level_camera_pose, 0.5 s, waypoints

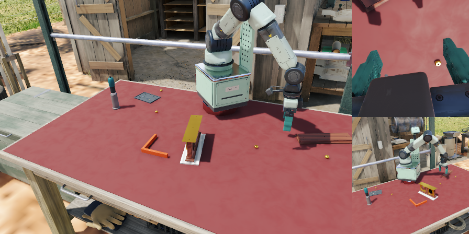R 437 644 1014, 0 100 0, -32 0 -95, 94. Camera 760, -3 50 87, 100 7 0
R609661504500600500468500405094

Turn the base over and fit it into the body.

R621669511500600500493500400094
